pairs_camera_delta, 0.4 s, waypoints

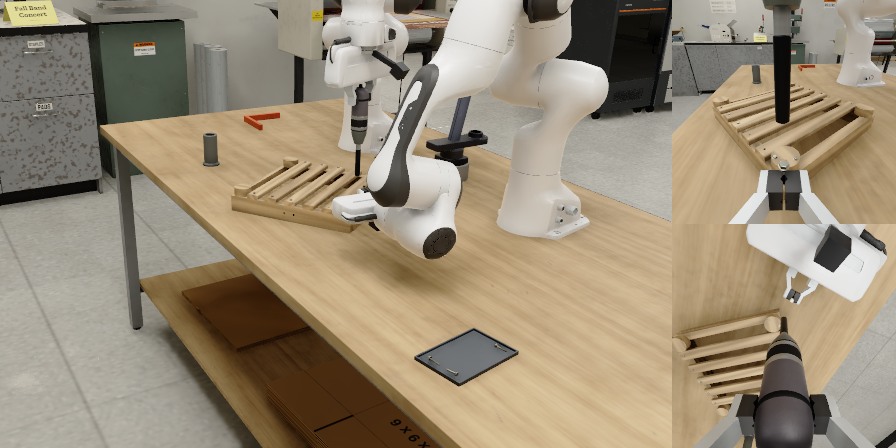R 50 -261 1520, -2 93 38, -61 29 -74, 35. L 64 -64 1562, -44 -36 82, 90 -15 41, 2. Camera 658, 3 -92 -38

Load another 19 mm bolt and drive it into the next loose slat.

R: position x=+11 y=-3 z=-15 rotation rx=+0.4 ry=-12.3 rz=-5.1 grip=-35 | L: position x=+1 y=+0 z=-1 rotation rx=+0.0 ry=+0.0 rz=+0.1 grip=-2
